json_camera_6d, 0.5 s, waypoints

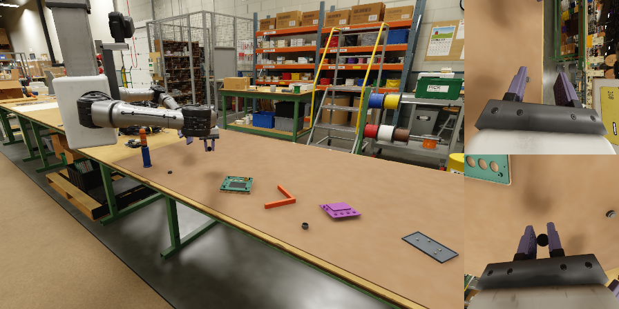R -110 -31 1231, 3 95 31, -99 8 -14, 22. L -246 -86 1353, 14 69 -71, -52 -56 -65, 50. Base. Camera 537, -2 -94 -35
{"right": {"position": [-0.110, -0.031, 1.231], "rotation": [0.159, 0.297, -0.942, -0.987, 0.081, -0.141], "gripper": 0.022}, "left": {"position": [-0.246, -0.086, 1.353], "rotation": [0.840, -0.465, -0.281, -0.524, -0.556, -0.646], "gripper": 0.050}, "base": [0.000, 0.000, 0.000]}

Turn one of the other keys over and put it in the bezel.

{"right": {"position": [-0.066, 0.004, 1.202], "rotation": [0.259, -0.053, -0.964, -0.952, 0.156, -0.264], "gripper": 0.015}, "left": {"position": [-0.278, -0.046, 1.324], "rotation": [0.579, -0.492, -0.650, -0.815, -0.349, -0.462], "gripper": 0.050}, "base": [0.000, 0.000, 0.000]}
